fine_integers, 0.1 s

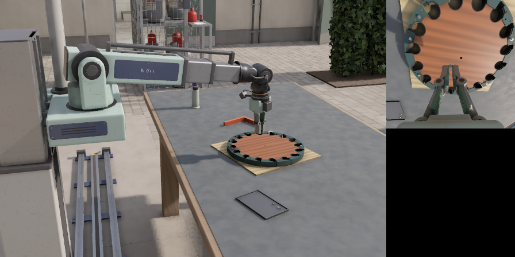R 684 95 108, 5 5 -100, 89 46 7, 6. Base. Camera 83 -1375 728, 21 91 -37, 97 -22 -1
68364,9462,10814,16255,26635,1154,603,0,0,0

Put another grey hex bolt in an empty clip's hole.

67414,15977,9822,17735,27484,2218,22,1,21,1
